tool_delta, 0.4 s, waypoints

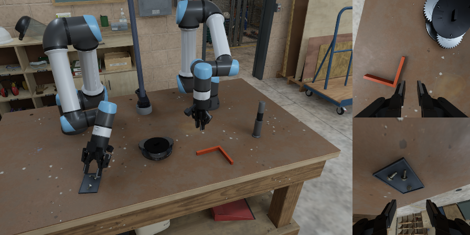R -363 752 802, -22 78 -59, 91 -6 -42, 60. L 106 676 1031, -1 100 -1, -64 0 77, 24. Camera 825, -1 52 85, 100 1 0

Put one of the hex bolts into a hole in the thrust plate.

R503496519499486489500 L456468496500499500500
